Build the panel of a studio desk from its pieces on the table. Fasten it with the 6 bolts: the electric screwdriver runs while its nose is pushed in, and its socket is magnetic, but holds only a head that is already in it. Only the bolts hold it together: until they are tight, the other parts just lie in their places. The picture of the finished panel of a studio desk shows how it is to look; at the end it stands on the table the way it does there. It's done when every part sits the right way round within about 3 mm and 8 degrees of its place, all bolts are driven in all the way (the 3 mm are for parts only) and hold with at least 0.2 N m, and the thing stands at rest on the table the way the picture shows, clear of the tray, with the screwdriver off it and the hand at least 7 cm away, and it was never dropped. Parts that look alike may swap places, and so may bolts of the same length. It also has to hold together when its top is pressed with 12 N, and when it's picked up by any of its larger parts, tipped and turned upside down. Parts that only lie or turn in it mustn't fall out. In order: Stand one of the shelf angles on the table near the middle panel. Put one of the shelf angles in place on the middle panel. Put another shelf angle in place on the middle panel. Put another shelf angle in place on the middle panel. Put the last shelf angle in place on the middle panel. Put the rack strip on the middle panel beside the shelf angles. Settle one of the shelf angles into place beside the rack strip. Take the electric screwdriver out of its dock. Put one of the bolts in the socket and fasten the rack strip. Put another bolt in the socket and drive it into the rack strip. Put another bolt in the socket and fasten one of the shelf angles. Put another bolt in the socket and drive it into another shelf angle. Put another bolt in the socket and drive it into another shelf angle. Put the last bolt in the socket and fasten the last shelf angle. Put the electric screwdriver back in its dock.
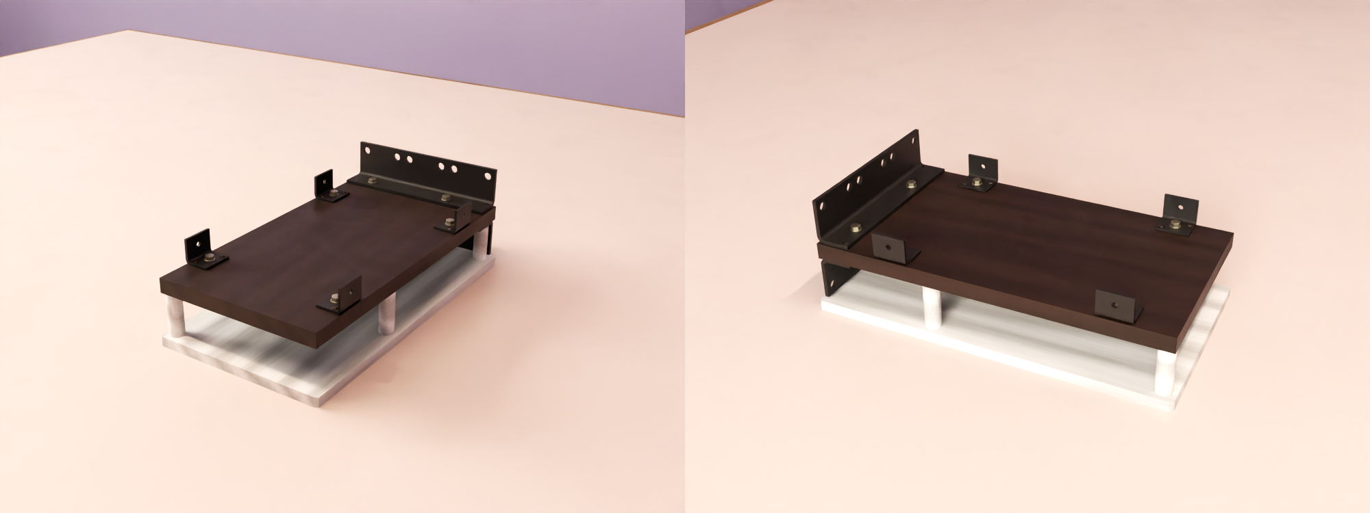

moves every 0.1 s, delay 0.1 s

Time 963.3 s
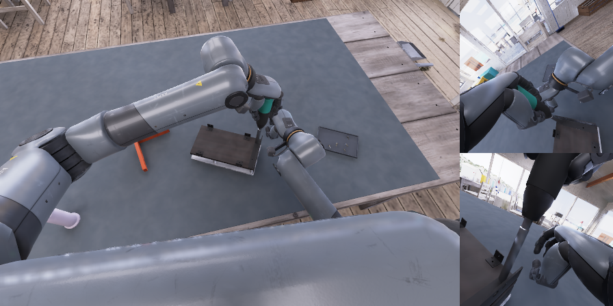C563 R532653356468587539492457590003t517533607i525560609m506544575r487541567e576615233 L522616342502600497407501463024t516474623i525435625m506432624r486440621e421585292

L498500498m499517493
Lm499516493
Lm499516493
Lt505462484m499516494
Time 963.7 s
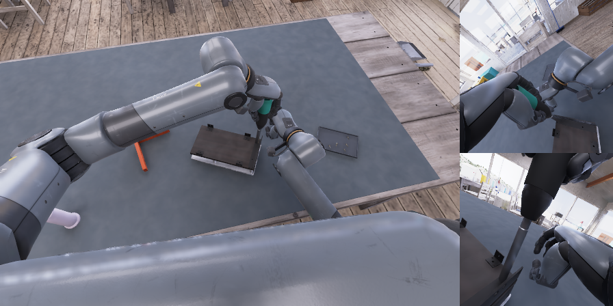C563 R532653356468587539492457590003t517533607i525560609m506544575r487541567e576615233 L522616342502600498407501463024t517474623i525435625m506432624r486440621e421585291

Lm499516494
Lm499516494e504507496
Lm499516493
Lm499516493
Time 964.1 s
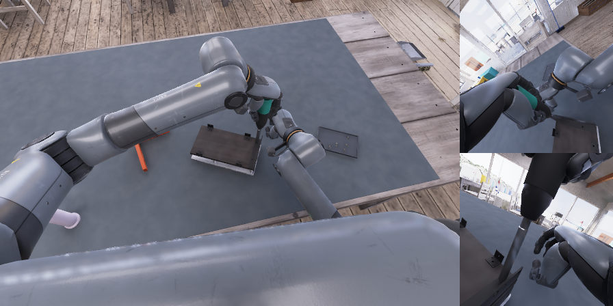C563 R532654356468587539492457590003t517533607i525560609m506544575r487541567e576615233 L522616342502600497407501463024t517474623i525435625m506432624r486440621e422587290

Lm499516493
Lm499516494
R500498500 Lm499516494
R500489498498500502500 Lm499516494
R500479496496500506500t500497500i500503500 Lm499516493
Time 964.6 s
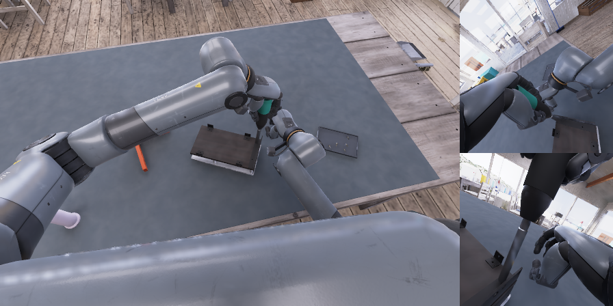C563 R532652356467587538493458590003t517533607i525560609m506544575r487541567e577614233 L522616342502600498407501463024t517474623i525435625m506432624r486440621e422587290

R501476493492499513500t500492501i501508501 Lm499516493
R502477490487498519500t500488499i501513500 Lm499516493
R502478489485498522500t500487501i501514500 Lm499516494
R502479489484498523500t500490502 Lm499516494
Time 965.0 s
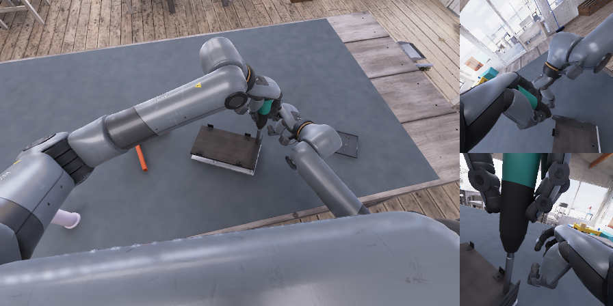C563 R531641352445580523500473596021t517521607i526572609m506544575r487541567e592608236 L522616342502600498407501463024t517474623i525435625m506432624r486440621e422587290

R501480488484497523500t500494500 Lm499516494
R501480488484497522500 Lm499516493
R502480489484498522500t500499499 Lm499516493
R502481489484498523500 Lm499516493
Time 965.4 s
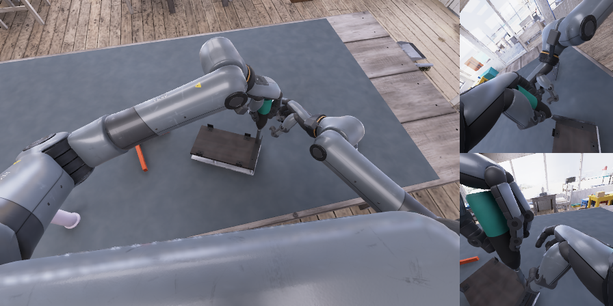C563 R532632346420560503502497600028t517516608i527577609m506544575r487541567e608596240 L522616342502600498407501463024t517474623i525435625m506432624r486440621e422587290

R499482488485498523500 Lm499516494
R495485488486498521500 Lm499516494
R489493491490499514500 Lm499516494
R483500495495499506500 Lt505463484m499516493
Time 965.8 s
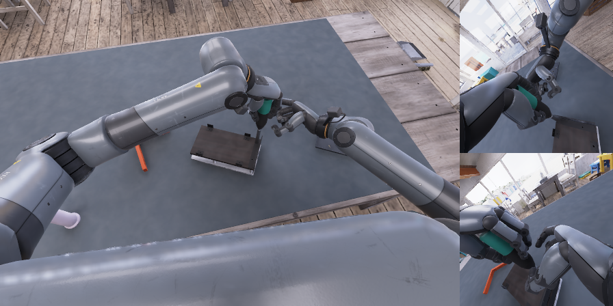C563 R529625341406535492498516599029t517515608i527577609m506544575r487541567e615587243 L522616342502600498407501463024t517474623i525435625m506432624r486440621e422587290

R481504497 Lm499516493
R484505498 Lm499516493
R491504499 Lm499516494
Lm499516494
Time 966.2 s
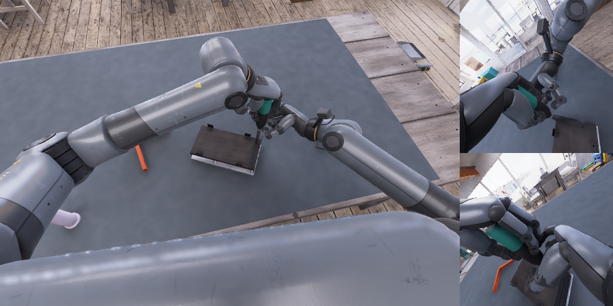C563 R523627340406533491497518598029t517515608i527577609m506544575r487541567e612590244 L522616342502600498407501463024t517474623i525435625m506432624r486440621e422587290

Lm499516494
R500500500 Lm499516493
Rt500501500i500499500 Lm499516493
Rt500505500i500495500 Lm499516493
Lm499516493
Rt500505500i500495500 Lm499516494
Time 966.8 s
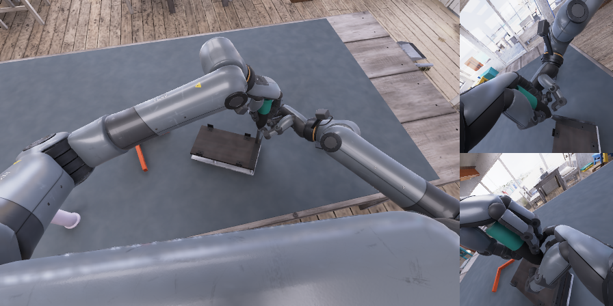C563 R523627340406533491497518598025t517518608i526574609m506544575r487541567e612591245 L522616342502600498407501463024t517474623i525435625m506432624r486440621e422587290

Ri500495500 Lm499516494
Rt500502500i500495500 Lm499516494
Rt500502500i500501500 Lm499516493
Rt500502500 Lm499516493
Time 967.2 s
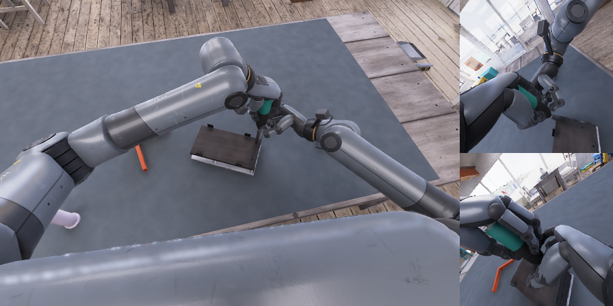C563 R523627341406533491497518598018t518522608i526570609m506544575r487541567e612591245 L522616342502600498407501463024t517474623i525435625m506432624r486440621e422587290

Rt500503500 Lm499516493
Rt500503500 Lm499516494
Rt500503500 Lm499516494
Rt500500499i500498499 Lm499516494
R499501500t501509497i499489496m500500498r500500498 Lm499516493
Rt502518492i499481491m500500497r500500497 Lm499516493
R500501500t502523490i498478489m500500497 Lm499516493
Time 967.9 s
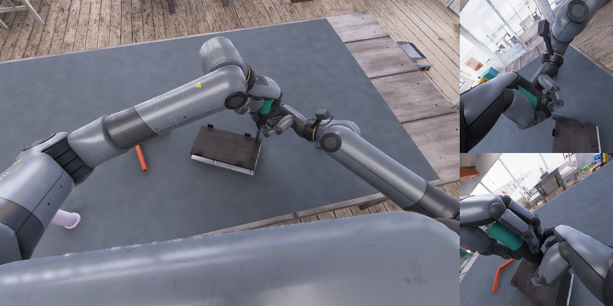C563 R523627340406533491497518598014t518526607i526570608m506544574r487541566e612591245 L522616342502600498407501463024t517474623i525435625m506432624r486440621e422587290

Rt503521491m500500497r500500497 Lm499516494
R501501500t503522491m500500497r500500497 Lm499516494
Rm500500497 Lm499516494
Ri498479489m500500497r500500497 Lm499516493
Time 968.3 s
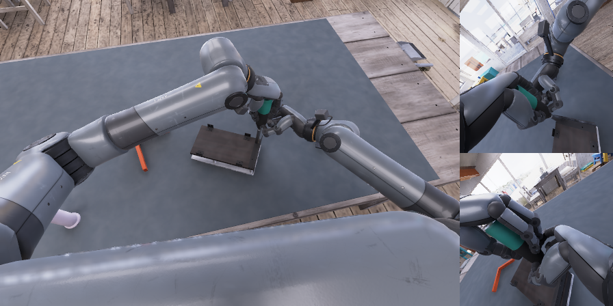C563 R523627341406533491497518598013t517528607i526569608m506544570r487541562e612591245 L522616342502600498407501463024t517474623i525435625m506432624r486440621e422587291

R500501500m500500497 Lm499516493
Rm500500497r500501497 Lm499516493
Rm500500497 Lm499516493
Rm500500497r500501498 Lm499516494
Rm500501498r500501498 Lm499516494
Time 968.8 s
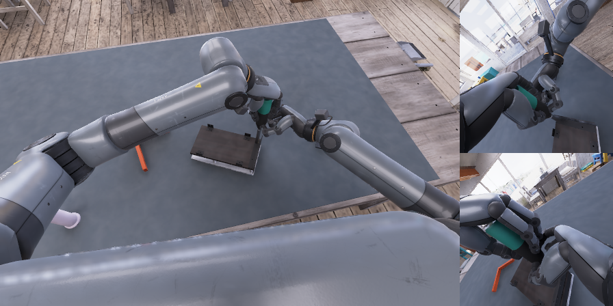C563 R523627340406533491497518598012t517528607i526569608m506544565r487542558e612591245 L522616342502600498407501463024t517474623i525435625m506432624r486440621e422587291

Lm499516494
Rr500501499e497504497 Lm499516493
R500500500 L500501500m499516493
L500503500m499516493
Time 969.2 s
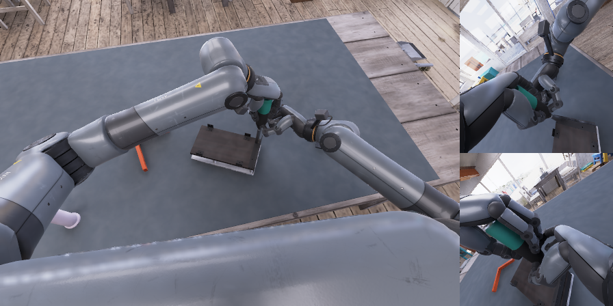C563 R523627340406533491497518598013t517528607i526569608m506545563r486543556e611591244 L522616342502600498407501463024t517474623i525435625m506432624r486440621e422587291

L500505500m499516494
Rt504521490 L499506501m499516494
R500500501 L499506501m499516494
L499507500t504463484m499516494
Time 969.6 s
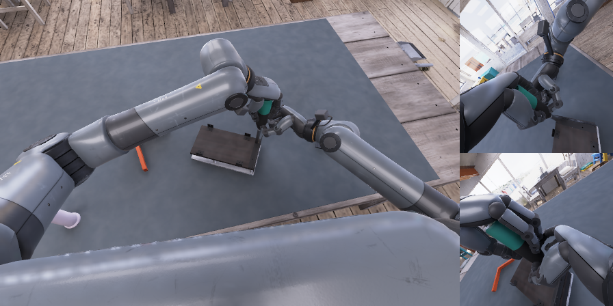C563 R523628341406533491497518598013t517528607i526570608m506545563r486543556e611592244 L522616342502600498407501463024t517474623i525435625m506432624r486440621e422587290

L499507500m499516494
Lm499516494
R500500501 L499507500m499516494
L499508500m499516494
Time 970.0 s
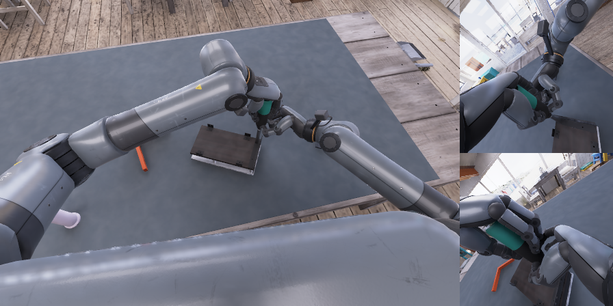C563 R523628341406533491497518598013t517528607i526569608m506545563r486543556e611592244 L522617342503600498407502463024t517474623i525435625m506432624r486440621e422588290

Lm499516494
R500500500 Lm499516494
Lm499516494
R500500501 L499508501m499516494
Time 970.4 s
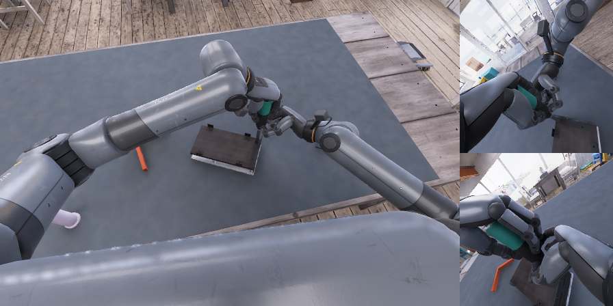C563 R523628340406533491497518598013t517528607i526570608m506545563r486543556e611592244 L522617342503600498407502463024t517474623i525435625m506432624r486440621e422588290

R500501501 Lm499516494
Ri498478488 Lm499516494
L499507500m499516494
L499508500m499516494
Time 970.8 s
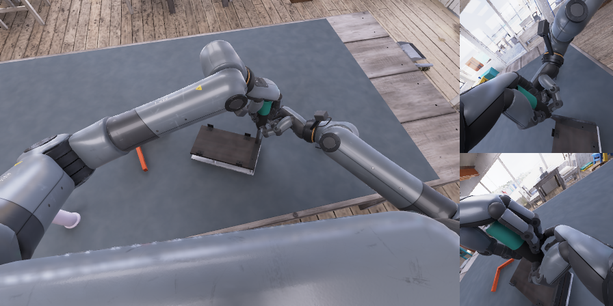C563 R523629341406533491497518598013t517528607i526570608m506545563r486543556e611592244 L522617342503600498407502463024t517474623i525435625m506432624r486440621e422588290

R500501500 Lm499516494
Lm499516494
Lm499516494
Lm499516494
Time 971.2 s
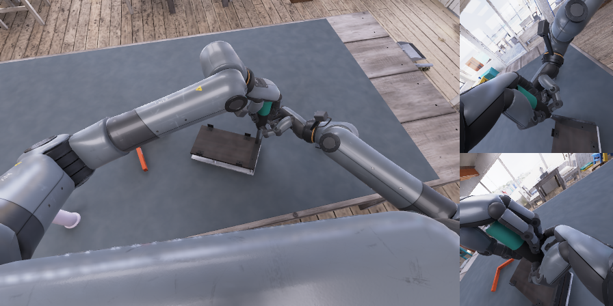C563 R523629341406533491497518598013t517528607i526570608m506545563r486543556e611592244 L522618342503600498407502463024t517474623i525435625m506432624r486440621e422588290

R500501501 Lm499516494
Lm499516494
Lm499516494
Lm499516494
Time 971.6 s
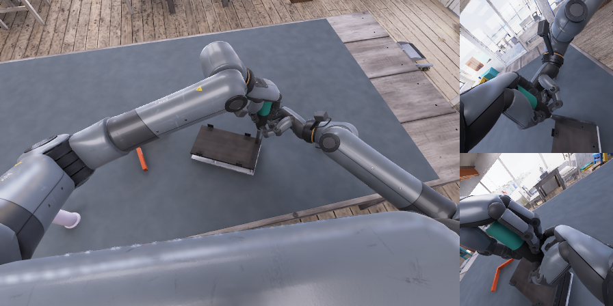C563 R523629341406533491497518598013t517528607i526570608m506545563r486543556e611592244 L522618342503600498407502463024t517474623i525435625m506432624r486440621e422588290

R500501500 L500507500m499516494
L500508500m499516494
R500501500 Lm499516494
L499508501m499516494
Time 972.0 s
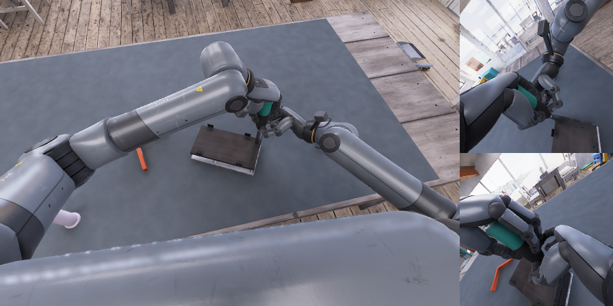C563 R523629341406533491497518598013t517528607i526570608m506545563r486543556e611592244 L522618342503600498407502463024t517474623i525435625m506432624r486440621e422588290

R500502501 Lm499516494
Lm499516494
Lm499516494
R500501501 Lm499516494
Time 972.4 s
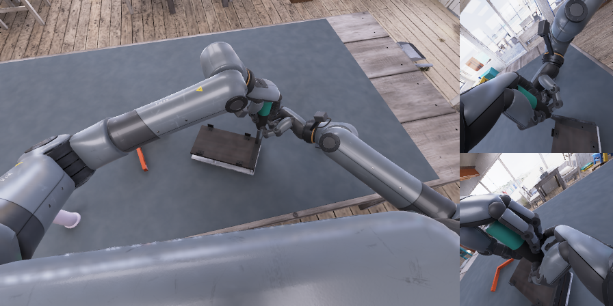C563 R523629341406533491497518598012t516529606i526570609m506545563r486543556e611592245 L522618343503600498407502462024t519474623i525435625m506432624r486440621e422588290

Lt502463484m499515494
Lm499515494
L499508500m499515494e504508495
L499506501t501480494i500512496m499508497
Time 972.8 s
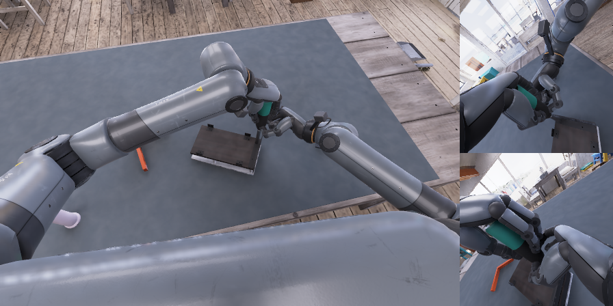C563 R523629341406533491497518598012t517528607i526569608m506545563r486543556e611592244 L522618342503600498407502463024t517474623i525435625m506432624r486440621e423589290

L500500501t501500500i500501500m500501500
L500498502499500502500t500501500i500499500m500499500r500499500
Rt504521490 L500499502500500503500t500501500i500498500m500499500r500498500
R501502500500500500500 L499500502501500503500t500501500i500498500m500498500r500497500
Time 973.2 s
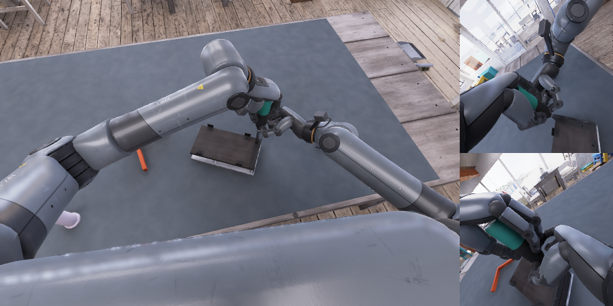C563 R523629341406533491497518598013t517528607i526569608m506545563r486543556e611592244 L522617342500600498407499462029t518477623i525433625m506430624r486439621e424589290

Lt500502500i500498500m500498500r500496500
R500501500 Lt500503500i500497500m500496500r500496500
L500502501m500498500
Lt499494500i500503499m500505500r501506500
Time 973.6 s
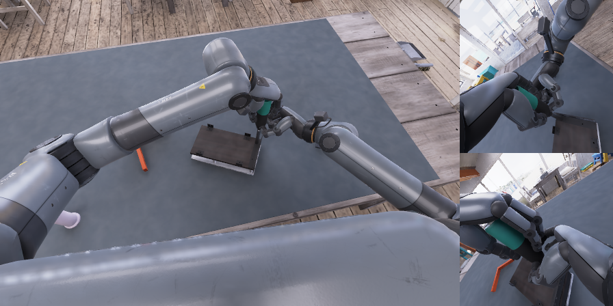C563 R523629341406533491497518598013t517528607i526569608m506545563r486543556e611592244 L522617343499600499407498462035t518479623i526430625m506427624r486434621e424588290

R501501500 Lt499494500i500503499m500505500r501506500
Lt499494500m500505500r501506500
Rt505520492i498477487 Lt499498500m500500499r500501500
Lt502483496i499509498m500504499r500497500
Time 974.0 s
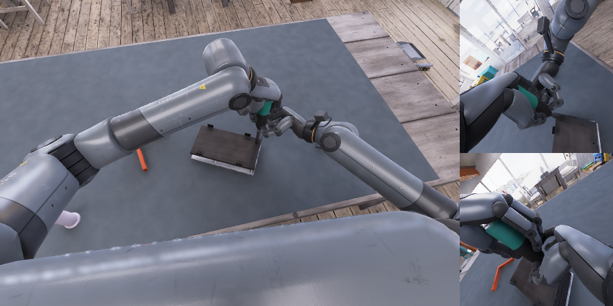C563 R523629340406533491497518598012t517529607i526570609m506545563r486543556e611592244 L522617343499600498407498462029t516477624i525431625m506431625r486441621e424588290

Lt504468489i499517495m500509497
Lt506458482i498523492m500513496
hold
Lt507459481i498524491m500514495r500501500
L500501501500500500500
hold
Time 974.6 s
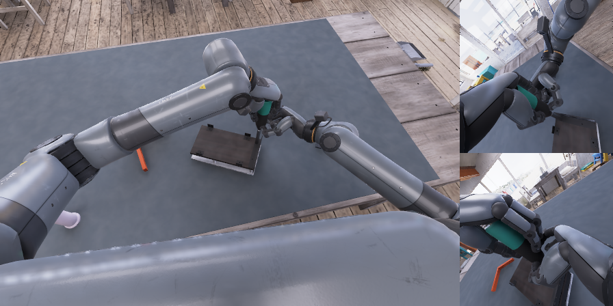C563 R523629341406533491497518598012t517528607i526569609m506545563r486543556e611592244 L522618343498600498407498463025t516474623i525433624m506431624r486439621e424588291

Lt507460482
L500501501500500500500
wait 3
R500500500 L500500500
Lt508460482
R500501500
L500500501
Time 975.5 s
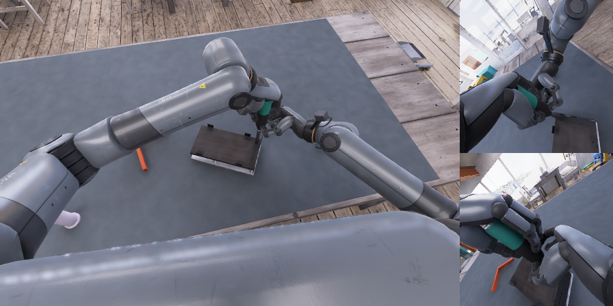C563 R523628340406533491497518598012t517528607i526569609m506545563r486543556e611592244 L522617343498600498407498463025t516474623i525433624m506431624r486439621e424588291

hold
hold
hold
R500500500
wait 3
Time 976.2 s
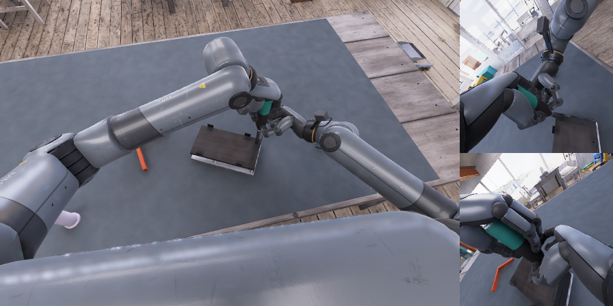C563 R523628340406533491497518598012t517528607i526569609m506545563r486543556e611592244 L522617343498600498407498463025t517474623i525433624m506431624r486439621e424588291

hold
hold
hold
hold
Ri498478487
Rt505520491
Lt508459481
hold
hold
L501500500
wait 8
Lt509459481
hold
hold
hold
hold
hold
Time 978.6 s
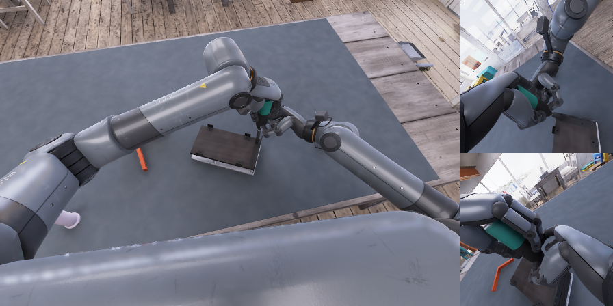C563 R523628340406533491497518598012t517528607i526569609m506545563r486543556e611592244 L522617343498600498407498463025t517474623i525433624m506432624r486439621e424588291

hold
hold
hold
Rt505520492
hold
hold
Ri498478486
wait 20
Rt506521492
hold
hold
hold
hold
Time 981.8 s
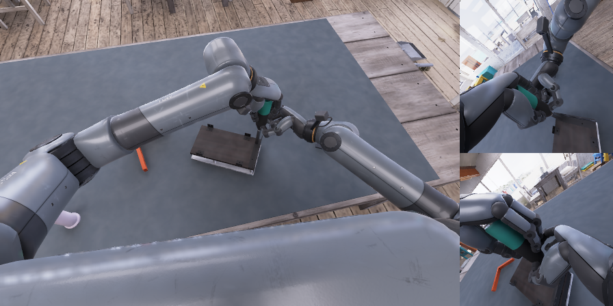C563 R523628340406533491496518598013t517528607i526569609m506545563r486543556e611592244 L522617343498600498407498463025t517474623i525433624m506431624r486439621e424588291

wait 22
Ri498477486
hold
hold
hold
hold
hold
hold
hold
Lm500515494
hold
hold
hold
hold
hold
hold
hold
hold
Rt503511497i499487494 L500500501
Rt499500500i500499500
Rt500499500i500501500
